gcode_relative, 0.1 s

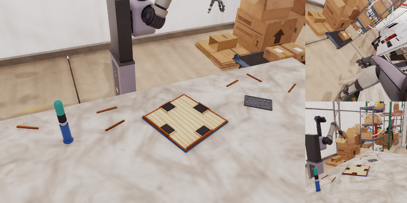R 569 -28 285, -1 1 -100, 100 0 -1, 81, tips 13 -10 103, 18 89 104, 3 89 105, -11 90 102. Base. Camera -509 -1579 914, 29 74 -61, 93 -37 0

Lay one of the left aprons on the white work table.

G91 G1 X0.5 Y0.0 Z-0.3
M100 (base) 14.5 -8.1 -0.1
